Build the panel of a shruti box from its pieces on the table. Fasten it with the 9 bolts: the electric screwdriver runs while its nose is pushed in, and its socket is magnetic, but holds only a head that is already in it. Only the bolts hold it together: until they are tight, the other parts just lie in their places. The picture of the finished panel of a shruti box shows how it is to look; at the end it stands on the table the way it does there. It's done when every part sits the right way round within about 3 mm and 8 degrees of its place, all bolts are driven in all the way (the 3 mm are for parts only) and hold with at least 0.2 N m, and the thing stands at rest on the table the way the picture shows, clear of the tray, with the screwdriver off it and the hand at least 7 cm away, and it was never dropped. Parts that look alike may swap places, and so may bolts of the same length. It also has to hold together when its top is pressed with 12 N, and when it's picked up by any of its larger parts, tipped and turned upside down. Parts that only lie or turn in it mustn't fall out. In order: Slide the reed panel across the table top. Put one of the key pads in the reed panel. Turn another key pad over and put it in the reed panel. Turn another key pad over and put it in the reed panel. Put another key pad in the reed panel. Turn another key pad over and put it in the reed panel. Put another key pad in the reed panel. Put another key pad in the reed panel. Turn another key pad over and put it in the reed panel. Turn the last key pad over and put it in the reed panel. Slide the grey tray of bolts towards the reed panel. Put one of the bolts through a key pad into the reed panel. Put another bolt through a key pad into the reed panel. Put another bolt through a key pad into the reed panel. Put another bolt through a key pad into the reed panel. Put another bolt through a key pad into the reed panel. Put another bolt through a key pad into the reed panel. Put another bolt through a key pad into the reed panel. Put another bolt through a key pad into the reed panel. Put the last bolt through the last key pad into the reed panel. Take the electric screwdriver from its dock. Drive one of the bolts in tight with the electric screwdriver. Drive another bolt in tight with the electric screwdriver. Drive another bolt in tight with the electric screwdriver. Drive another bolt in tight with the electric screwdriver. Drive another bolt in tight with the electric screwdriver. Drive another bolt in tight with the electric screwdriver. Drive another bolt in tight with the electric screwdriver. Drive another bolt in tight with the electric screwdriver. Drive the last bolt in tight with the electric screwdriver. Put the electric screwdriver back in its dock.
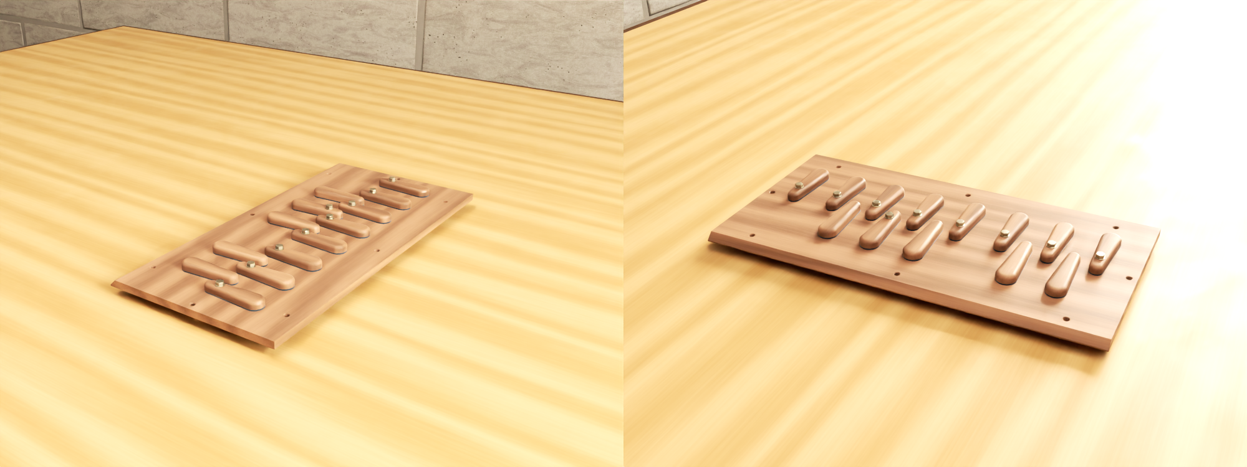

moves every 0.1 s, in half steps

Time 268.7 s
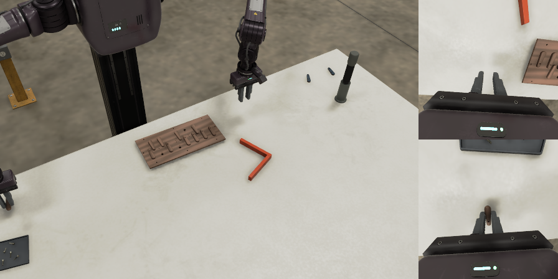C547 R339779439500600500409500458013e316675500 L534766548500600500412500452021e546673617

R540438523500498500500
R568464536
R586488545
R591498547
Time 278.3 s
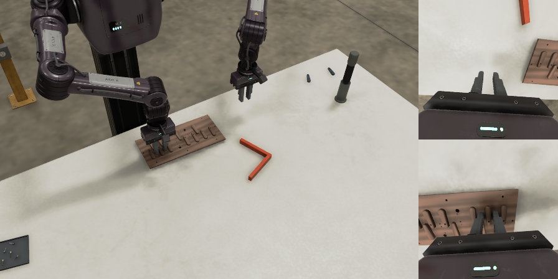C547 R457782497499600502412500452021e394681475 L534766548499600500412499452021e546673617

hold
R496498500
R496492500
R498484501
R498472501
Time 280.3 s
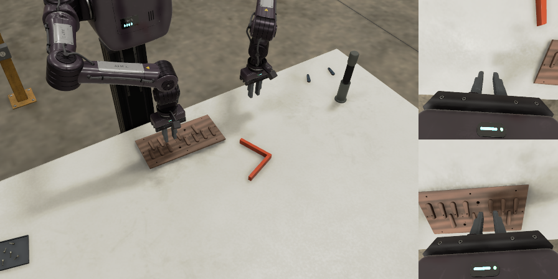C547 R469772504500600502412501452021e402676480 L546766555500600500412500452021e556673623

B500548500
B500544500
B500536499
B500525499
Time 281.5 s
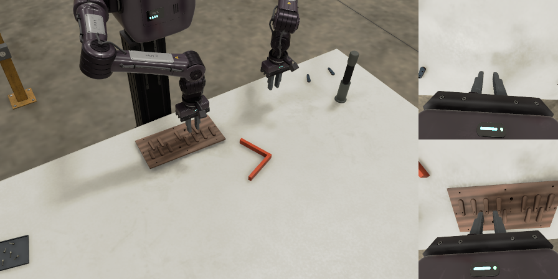C547 R486772514499600502412500452021e421676491 L564766566499600500412499452021e575673634

hold
hold
hold
hold
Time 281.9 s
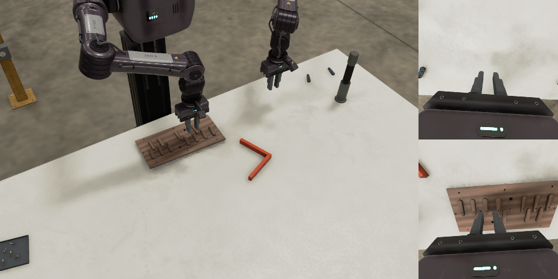C547 R486772514499600502412501452021e421676491 L563766565499600500412499453021e575673634

hold
hold
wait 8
L499498503500498500540
L507500510500494500540
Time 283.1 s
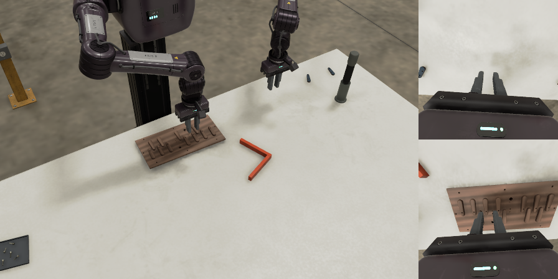C547 R486772514499600502412501452021e421676491 L564766566499600500413499451021e575673634

L519502520500486500540
L537504535500474500540
L553506550500462500537
L564508558500456500500
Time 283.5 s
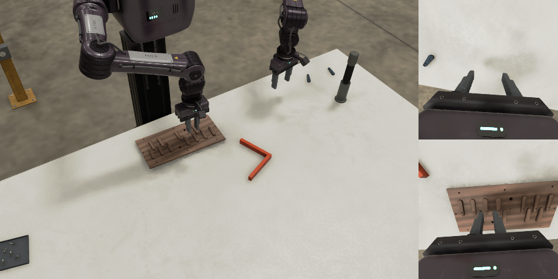C547 R486772514499600502412501452021e421676491 L574767574499600500426499433071e573673642

L568508563499454498500
L568508563499452498500
L568508563500452500500
L568510563502452499500
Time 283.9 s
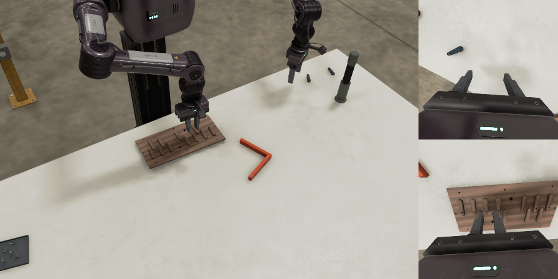C547 R486772514499600502412501452021e421676491 L590770588499600499455499410072e569674653

L570510562502452499500
L571510559499452498500
L565512557499454498500
L548522544500466500500
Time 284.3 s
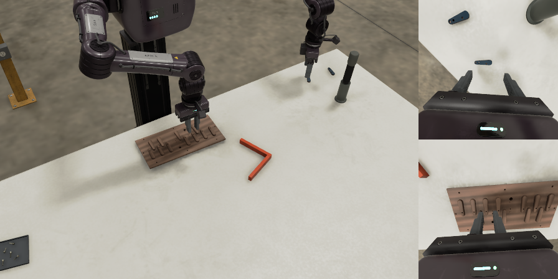C547 R486772514499600502412500452021e421676491 L605773601500600499490499401072e567673657

L530532525502480499500
L512532512501490497500
L502526504
L498514501
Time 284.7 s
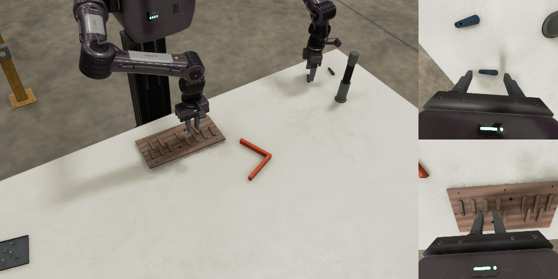C547 R486772514499600502412501452021e421676491 L608780603500600500496500400072e568674655

hold
hold
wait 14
L496504502
L496512500501502502500
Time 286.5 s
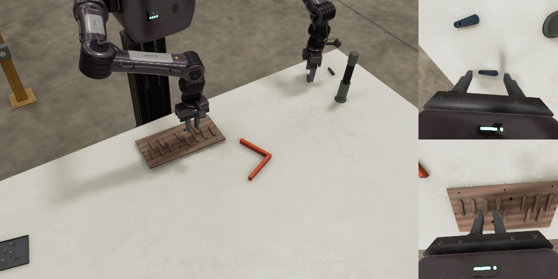C547 R486772514499600502412501452021e421676491 L608781604500600500496500400072e568674655

L496516500
L496516500498500501500
L496514502
L498510501
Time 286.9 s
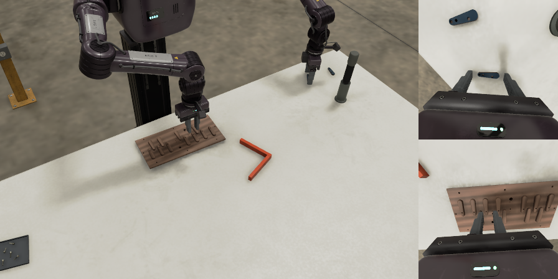C547 R486772514499600502412501452021e421676491 L608785604499600499495499400072e569675653

hold
hold
L498498501500500500460
L498498501500500500460
L496498502499500498460
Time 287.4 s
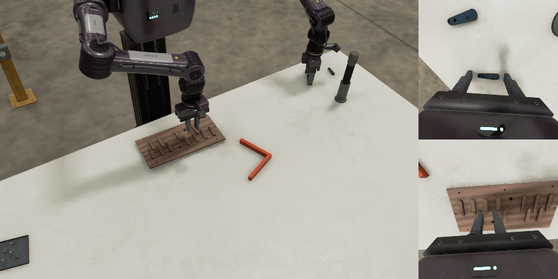C547 R486772514499600502412501452021e421676491 L608786604499600499495499400068e569675652

L496498500499500498460
L497496499500500500460
L498496501500500500490
L498498501500500500490
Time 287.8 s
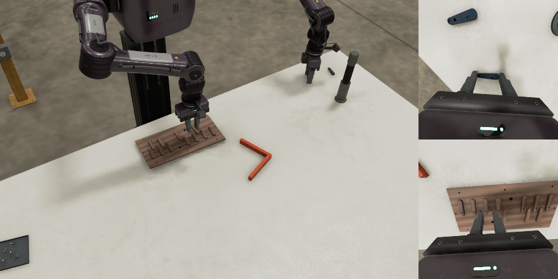C547 R486772514499600502412501452021e421676491 L608785603499600499495499400050e569675653

L498498501500500500490
hold
hold
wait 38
L498492501
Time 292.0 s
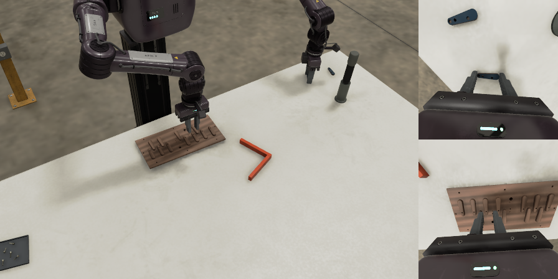C547 R486772514499600502412501452021e421676491 L608785604499600499495499400050e569675653

L498478501
L491460495500504500500
L478440486498512505500
L457434472493524512500
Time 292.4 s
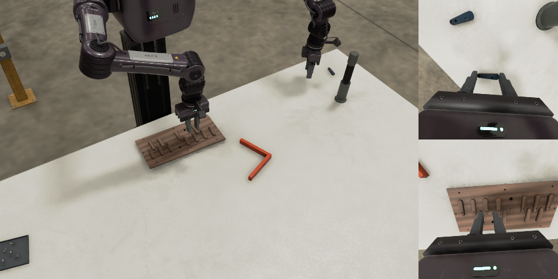C547 R486772514499600502412500452021e421676491 L605775601497600498489497401050e567674656

L433454453484540521500
L415474439476552525500
L408482433472556525500
L410482433469556524500
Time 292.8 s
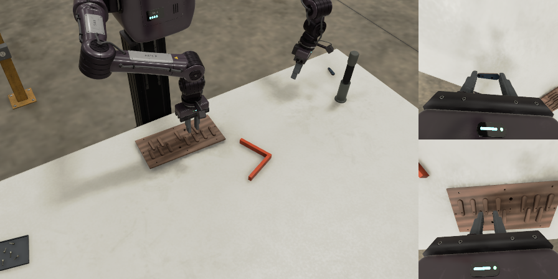C547 R486772514499600502412500452021e421676491 L587769588476596485454475415050e567673657

L408482433466554521500
L408482433463552520500
L408482433460550517500
L409482435459548516500
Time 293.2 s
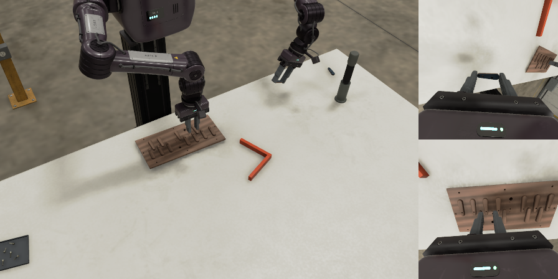C547 R486772514499600502412501452021e421676491 L567766573454585473432447450050e569674654

L409480435455546513500
L411478434451544513500e510500475
L411478434448542512500
R498498501502500495511 L411480436446540508500
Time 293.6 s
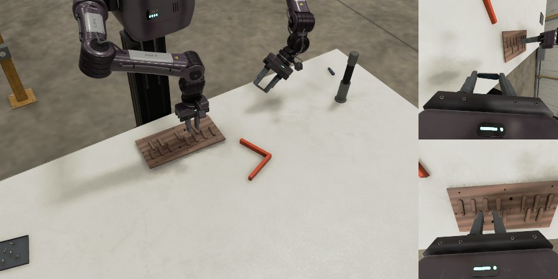C547 R486772514500600502412501452021e421675491 L547761558436567463428431498050e571675649

R497494499508500485500 L412482438444536507500e513510467
R495486498517500472500 L413478435444532507500
R496476500529498450500e361512492 L415476434443528505500
R496466500539498434500 L414478437440524505500e512520452
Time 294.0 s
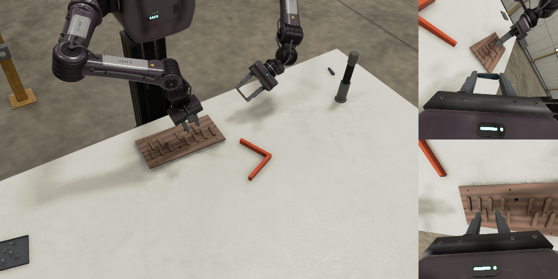C547 R486769514522596516416527453032e402677489 L531758545424549456435435540050e573679642

R493456499544500425500 L415474439437522504500
R494452496546500420500 L417474438436520502500
R494452496545500418500 L418480440436514502500
R497450495543500419500 L419478439435510503500
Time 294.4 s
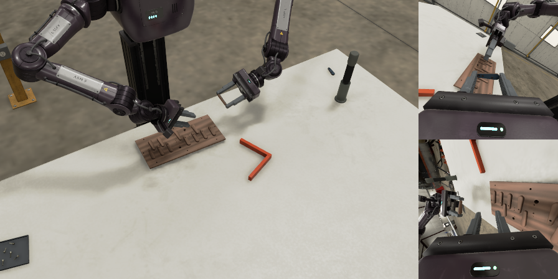C547 R485758513573552545454586475032e370684499 L510751530416521451446467578050e574684629

R498452496543500419500 L422480440436508502500
R503458501539502428500 L433482444443504501500e488550430
R511466510528502451500 L451488459459500502500
R522474518516500472500 L472492478476498501500
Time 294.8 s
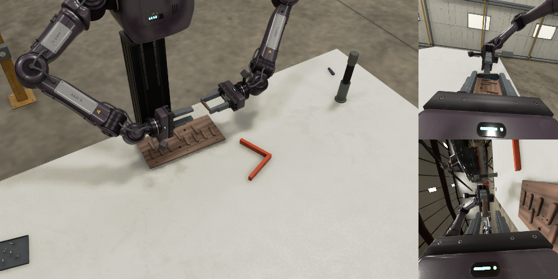C547 R487749513586504551496600498032e366696504 L496748519414501450450498586050e572695616

R529484524 L488496493489500501500
R527494520 L498498501
R514498511
hold
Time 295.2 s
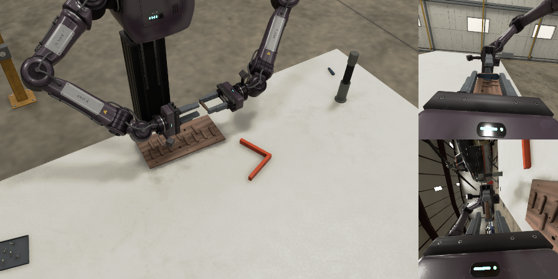C547 R491748516586501552499600500032e369699504 L496748519414499450450500586050e572696614

L498500501
R499500503499500498500
hold
hold
hold
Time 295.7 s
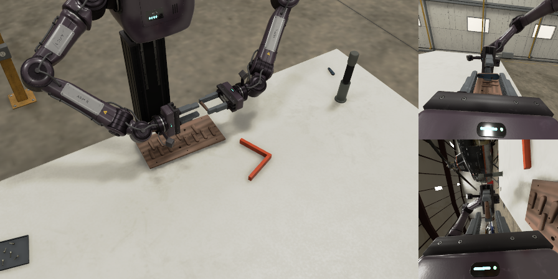C547 R491748516586500551500600500032e369699504 L496748519414499450450500586050e572696614

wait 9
R501498502
R508496507
R515496513
R518496514
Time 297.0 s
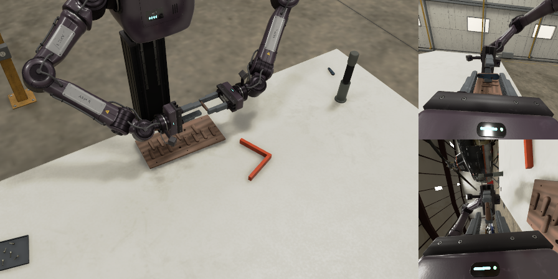C547 R494748518586500552500600500032e370700503 L496748519414500450450500586050e572696614

R518496514
R515498513
R511498510
Re509498496
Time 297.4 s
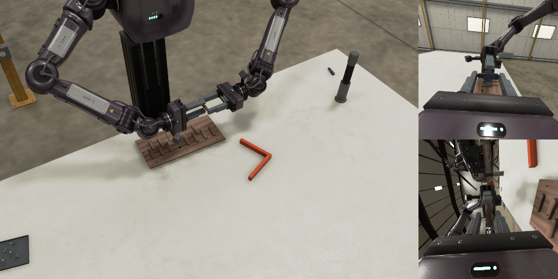C547 R497748520586500552500600500032e372701503 L496748519414499450450500586050e572696614

R501498502
hold
R498500501501502502468
hold
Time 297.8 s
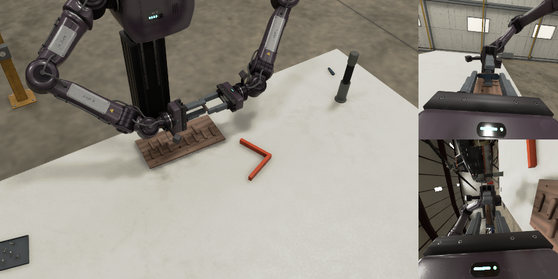C547 R497748520586501551499600500032e372701502 L496748519414499450450500586050e572696614

R499498503500500500500
hold
hold
hold
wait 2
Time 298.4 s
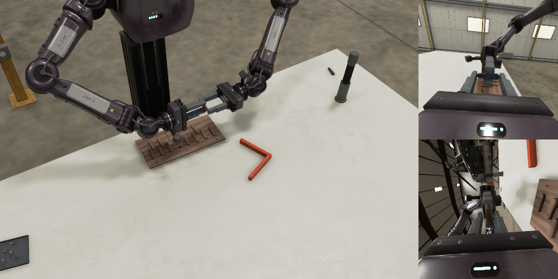C547 R497748520586501551499600500018e372701502 L496748519414499450450500586050e572696614

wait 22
L499500503500500500518
hold
hold
hold
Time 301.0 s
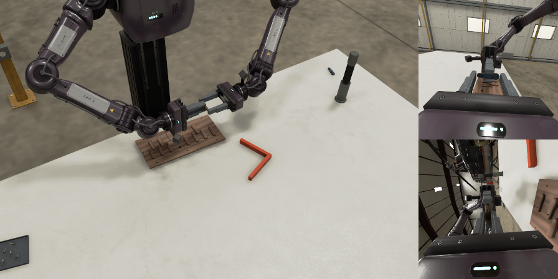C547 R497748520586501551499600500013e372701502 L496748519414499450450500586061e572696614

L498498501
hold
R493500499 L504498503
R483500493 L514498511
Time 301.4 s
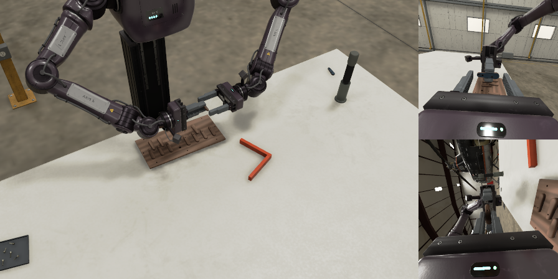C547 R497748520586501551499600500013e372701503 L496748519414499450450500586068e572696614

R472508489495500507500 L534498524501500497500
R467522491484500528500 L556502537504500494500
R470534497475500550500 L576510548514500482500
R477546507465500566500 L585522557527498460500
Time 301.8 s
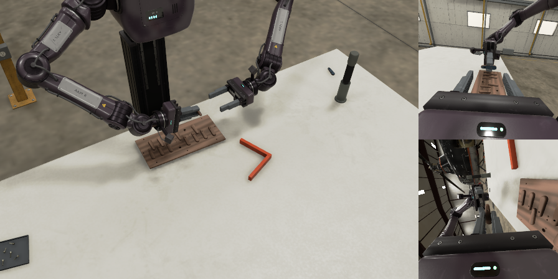C547 R490752518584523549479597490013e367693502 L508749526414508449449499586068e574689623

R478552510459500575500 L586530563540498445500
R477552511458500578500e555456462 L589532568545498441500
R476550510458500578500 L591532569546498438500
R475548508455502577500 L593532568545498436500
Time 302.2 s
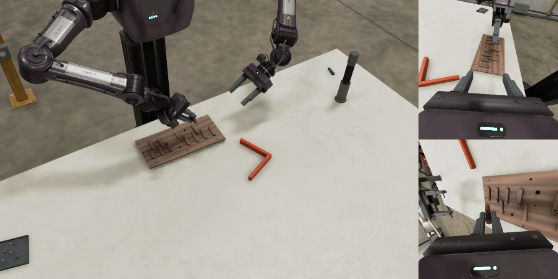C547 R486763520559572536436569466013e378683495 L525755538427551456446495584068e574675637

R474546506456502575500e661468460 L596530569545496436500e497468508
R477538502459502571500 L597526571545494436500
R480534501464504559500 L599524572542494435500
R487536506479502535500 L594522570541494438500
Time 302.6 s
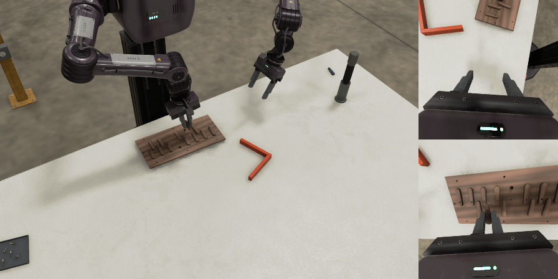C547 R480773520506600504412508454013e412678490 L549763556468592480439495579068e574670638

R491538509492502515500 L581516561536494445500
R491536504 L555506540524496457500e506482462
R496526502 L534502524516498472500
R499512503
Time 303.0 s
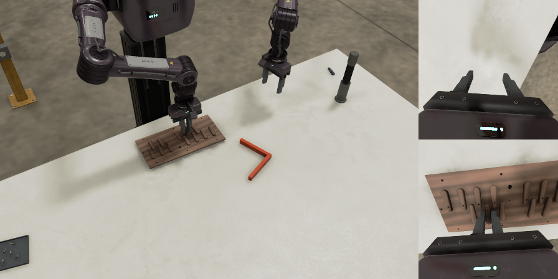C547 R479780520500600500411500454013e419681491 L563765565498600498435500576068e575666633

hold
R499498503 L501498502
hold
hold
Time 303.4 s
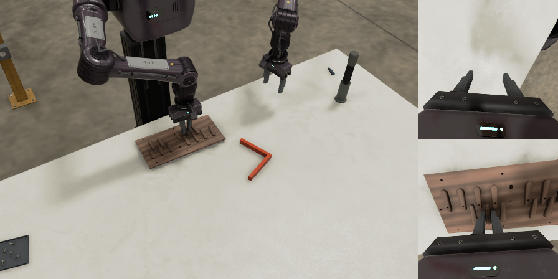C547 R479781520500600500411500454013e419681491 L564766566499600499435500576068e575666633

hold
hold
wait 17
R498500501
R500502500
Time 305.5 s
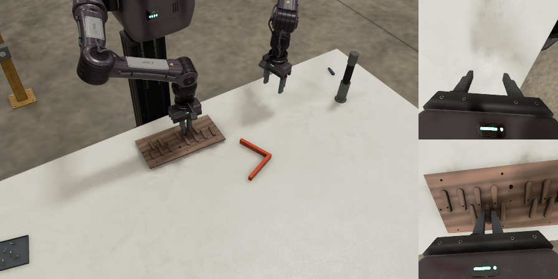C547 R479781520500600500411500454013e419681491 L564766566499600499435500576068e575666632

R498504501500498500500
R498504501
R498502501
R498502501
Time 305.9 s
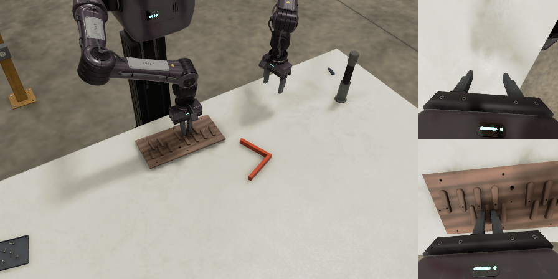C547 R479782520500600500411500454013e419682492 L564766566499600499435500576068e575666632

R498504501
hold
R498502501
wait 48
R498502501500500500514
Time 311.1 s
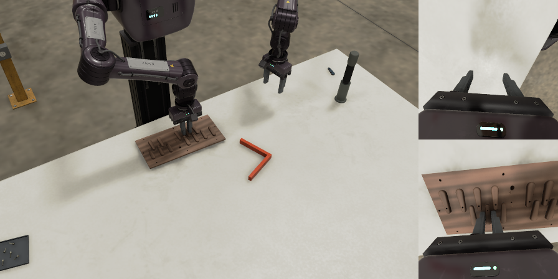C547 R479782520500600500411500454013e419682492 L563766566499600499435500576068e575666632

R498502501500500500508
hold
hold
R502496504 L502500504500496500504
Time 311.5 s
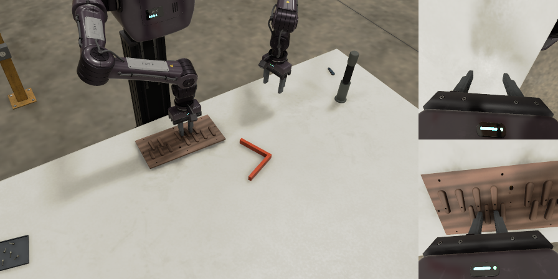C547 R479782520500600500411500454021e419682492 L563766565499600499435500576068e575666632

R498480501 L512500512500484500500
R488460494500508500500 L527500523500468500500
R467444483500524500500 L545502534500446500500
R444448467500544500500e437460488 L561502544499430498500
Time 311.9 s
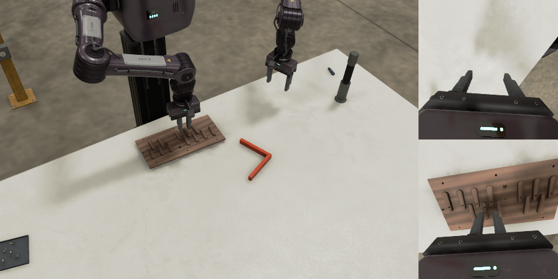C547 R477775518500600500408500461021e415678490 L570766570499600499418500557072e574668638

R424468452500562500500e416460492 L569504551501422497500
R410484443500572500500 L571506555502418499500e488514539
R407492441500574500500e393492507 L572508552500418500500
R408492442500574500500 L572506552500418500500e489514528
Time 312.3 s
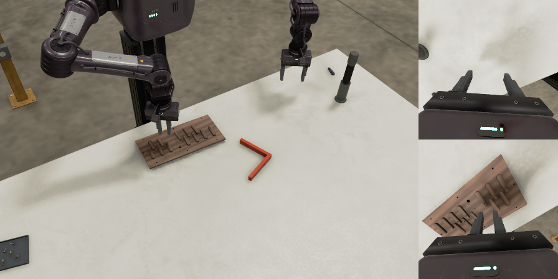C547 R458770507500600500401500513021e392673490 L586768582500600500400500498072e571670648

R410490441500574500500 L572504552500418500500
R409490444501574502500e407494529 L572508552500418500500
R411488441498576501500 L574506551499418498500
R412492442500574500500 L573506554502418499500
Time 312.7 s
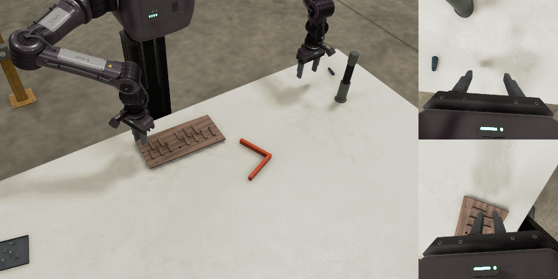C547 R439767494500600500425500566021e370672497 L603770593500600499421499439072e569672652

R413492444500570500500 L573504554502418499500
R426492452501560502500 L572504552501418497500
R449494467501542502500 L572504552499418498500
R471496481498524501500 L573506549500418500500
